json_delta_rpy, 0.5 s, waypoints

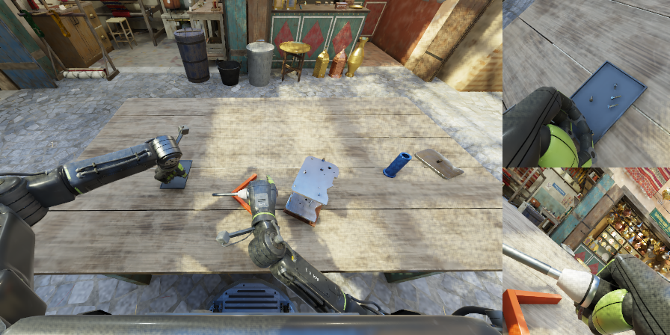R 419 -15 90, 64 -3 -77, 77 8 63, 0, tips 15 41 123, 21 47 124, 4 45 121, -12 47 122, -27 89 109. L 508 267 44, 10 -28 -96, -31 -92 23, 0, tips 18 -40 106, 19 -52 108, 7 -45 63, -10 -43 56, -22 -42 51. Base. Head 0 50. Camera 99 2 590, 64 0 -77, 0 -100 0

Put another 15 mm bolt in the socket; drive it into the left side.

{"right": {"position": {"x": -0.2, "y": -0.1, "z": 0.8}, "rotation": {"roll": 0.1, "pitch": 0.2, "yaw": 0.0}, "thumb": {"thumb_x": 8.7, "thumb_y": 24.8, "thumb_z": -11.1}, "index": {"index_x": -2.9, "index_y": -25.1, "index_z": -14.8}, "middle": {"middle_x": 0.3, "middle_y": -1.4, "middle_z": -0.9}, "ring": {"ring_x": -0.1, "ring_y": 0.2, "ring_z": 0.1}, "little": {"little_x": 0.2, "little_y": 0.1, "little_z": 0.2}}, "left": {"position": {"x": -29.6, "y": -41.2, "z": 17.5}, "rotation": {"roll": -19.5, "pitch": -3.5, "yaw": -26.5}, "grip": 0.01, "thumb": {"thumb_x": 0.2, "thumb_y": -4.0, "thumb_z": -2.0}, "index": {"index_x": 0.4, "index_y": 4.9, "index_z": -3.0}, "middle": {"middle_x": 0.0, "middle_y": 0.0, "middle_z": -0.1}, "ring": {"ring_x": -0.1, "ring_y": -0.4, "ring_z": 0.3}, "little": {"little_x": 0.3, "little_y": -0.1, "little_z": 0.1}}, "base": {"forward": 0.0, "left": 0.1, "turn_left": 0.0}}
